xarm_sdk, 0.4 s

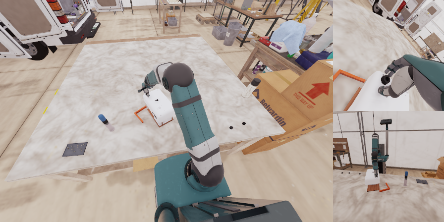R 681 208 206, 0 0 -100, 96 29 0, 41, tips 15 18 124, 24 73 125, 6 74 125. Base. Camera 12 161 846, 59 -10 -80, -17 -99 0
arm.set_servo_cartesian([680.7, 208.3, 206.2, 179.8, -0.1, 107.1])
arm.set_gripper_position(363)
arm.move_thumb(15.2, 17.5, 124.1)
arm.move_index(23.5, 73.1, 125.1)
arm.move_middle(6.3, 73.9, 125.3)
base.move(0.0, 0.0, 0.0)

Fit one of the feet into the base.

arm.set_servo_cartesian([678.5, 207.8, 222.9, 179.8, -0.1, 107.1])
arm.set_gripper_position(390)
arm.move_thumb(15.1, 16.4, 124.7)
arm.move_index(23.5, 73.5, 125.1)
arm.move_middle(6.3, 74.3, 125.2)
